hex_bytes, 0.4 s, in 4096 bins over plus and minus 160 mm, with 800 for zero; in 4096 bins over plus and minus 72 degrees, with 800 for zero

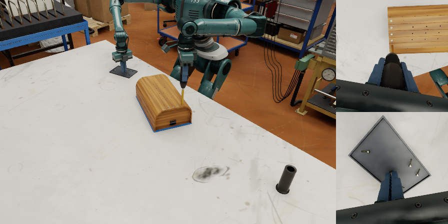R -257 802 1483, 1 100 -1, 84 0 54, 2. L 74 565 1001, -1 100 0, -10 0 100, 31. Base. Camera 1586, 1 60 80, 100 -1 0

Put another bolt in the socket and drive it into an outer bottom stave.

800800800800800800F847FF807801800800800FFF800800800
